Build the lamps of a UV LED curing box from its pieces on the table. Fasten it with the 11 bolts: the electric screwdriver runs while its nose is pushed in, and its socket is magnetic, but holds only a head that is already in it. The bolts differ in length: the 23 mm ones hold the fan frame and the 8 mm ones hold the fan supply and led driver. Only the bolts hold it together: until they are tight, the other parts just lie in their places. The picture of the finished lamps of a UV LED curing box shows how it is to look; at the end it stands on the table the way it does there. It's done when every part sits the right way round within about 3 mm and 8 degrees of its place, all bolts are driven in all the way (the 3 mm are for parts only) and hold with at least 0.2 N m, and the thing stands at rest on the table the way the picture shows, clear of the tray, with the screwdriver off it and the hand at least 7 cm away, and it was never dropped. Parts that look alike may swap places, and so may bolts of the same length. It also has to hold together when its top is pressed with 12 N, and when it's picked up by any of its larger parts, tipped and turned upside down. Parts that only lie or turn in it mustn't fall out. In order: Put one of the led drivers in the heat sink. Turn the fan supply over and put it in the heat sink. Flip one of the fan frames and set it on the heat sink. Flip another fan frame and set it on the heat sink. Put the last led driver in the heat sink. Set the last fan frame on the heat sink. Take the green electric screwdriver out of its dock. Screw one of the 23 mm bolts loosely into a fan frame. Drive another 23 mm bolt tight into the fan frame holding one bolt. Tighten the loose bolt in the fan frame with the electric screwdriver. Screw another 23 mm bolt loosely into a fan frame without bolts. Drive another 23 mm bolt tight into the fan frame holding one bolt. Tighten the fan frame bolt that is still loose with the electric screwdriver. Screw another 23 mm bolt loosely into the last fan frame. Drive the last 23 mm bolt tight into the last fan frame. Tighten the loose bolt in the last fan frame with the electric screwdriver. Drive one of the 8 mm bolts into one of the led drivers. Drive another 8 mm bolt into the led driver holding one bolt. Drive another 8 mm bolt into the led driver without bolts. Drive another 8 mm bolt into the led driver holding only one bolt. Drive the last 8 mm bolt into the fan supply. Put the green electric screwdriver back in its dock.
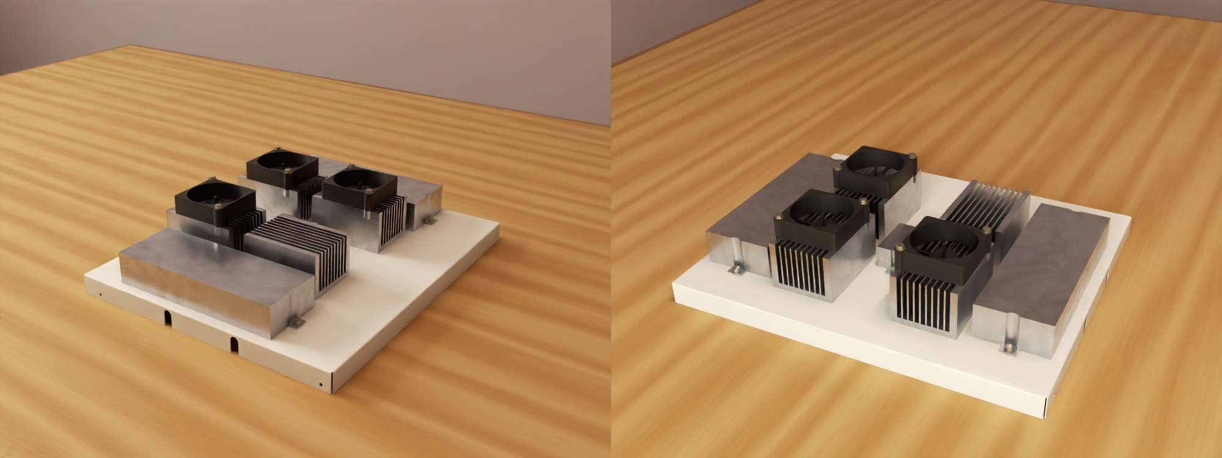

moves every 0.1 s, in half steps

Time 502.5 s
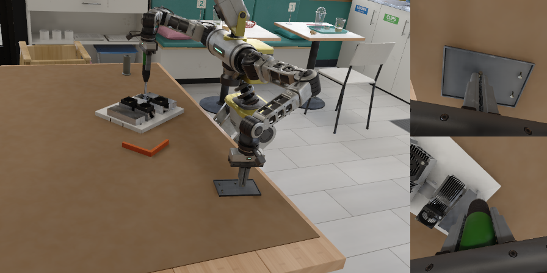C526 R449663741499600500462500592037e455617812 L552700568500600500401500483002e602620613

hold
hold
hold
hold
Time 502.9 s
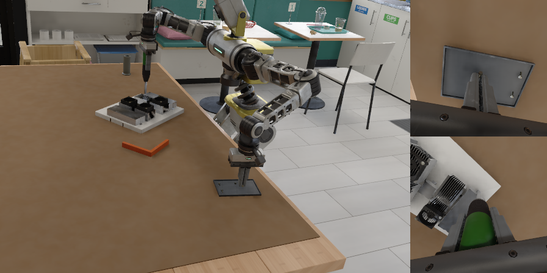C526 R449663741499600500462500592037e455617812 L552700568500600500401500483002e602620614

hold
hold
hold
L498500501
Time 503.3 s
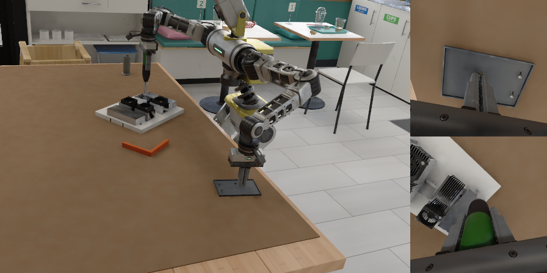C526 R449663741499600500462500592037e455617812 L552700568500600500401500483002e602620613

R500502500 L492498512503510503500
R500500500 L481494527508520506500e505506503
R500492500 L465492548515536511500
R500484500 L451490569520552514500
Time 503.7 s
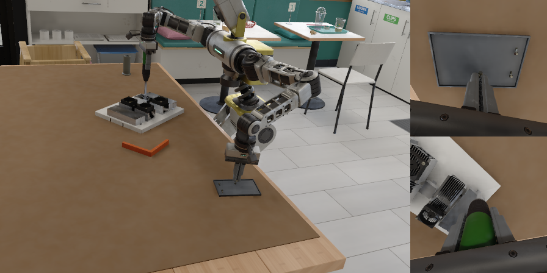C526 R449662741500600500462500592037e455617812 L546699576495599509400494504002e603621614

R500472500e502482499 L444486582524560519500
R500460497 L441486588525562523500
R502452487 L438486588523562527500e492514494
R508448475 L437486586522562531500
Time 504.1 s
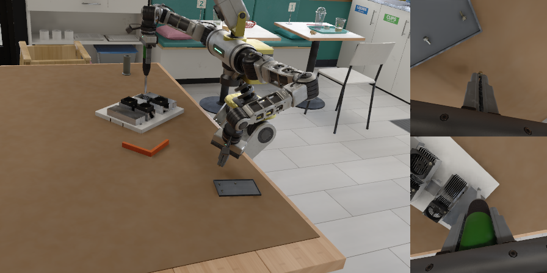C526 R450653739500600500462500592037e455613811 L533696595486594530416472547002e601622613

R516448452 L438484585520562536500
R523450435 L440484586518560540500
R527454424e487460424 L440484586518556542500
R530456421 L440484583517554544500
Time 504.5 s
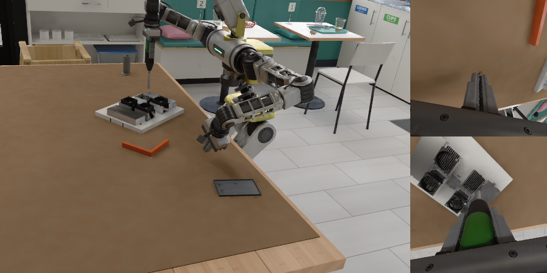C526 R455643725500600500462500592037e452606797 L519692614477583551456444571002e597625611

R530460419 L441484585515552548500
R530462416 L440484586513550552500
R532466414e511468414 L440482586513548555500
R533470416 L438482585511544556500
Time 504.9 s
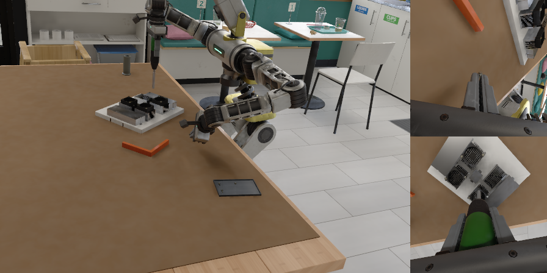C526 R462635706500600500462500592037e453599778 L506688634470566569510431571002e591629608

R533474413 L440482583510540560500
R535476412 L441480585508538562500
R535482412 L441480585508534564500
R533486413 L441480582506532566500
